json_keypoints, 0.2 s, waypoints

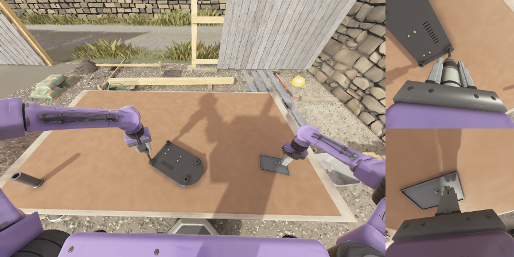R 463 -506 31, -21 9 -97, -37 -93 0, 2. L 447 237 177, -1 0 -100, -35 94 0, 34. Base. Camera 128 2 721, 64 1 -77, 2 -100 0
{"right": {"points": [488.5, -516.6, 148.1, 467.0, -495.9, 31.4, 459.0, -516.2, 31.3]}, "left": {"points": [447.9, 237.2, 297.2, 437.1, 262.5, 177.3, 456.1, 211.7, 177.1]}, "base": [0.0, 0.0, 0.000]}

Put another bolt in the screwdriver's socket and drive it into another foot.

{"right": {"points": [504.1, -495.0, 159.1, 478.0, -461.3, 46.4, 464.4, -475.9, 47.0]}, "left": {"points": [445.4, 226.2, 327.8, 440.9, 233.8, 207.2, 451.9, 206.0, 208.8]}, "base": [-0.1, 0.0, 0.000]}
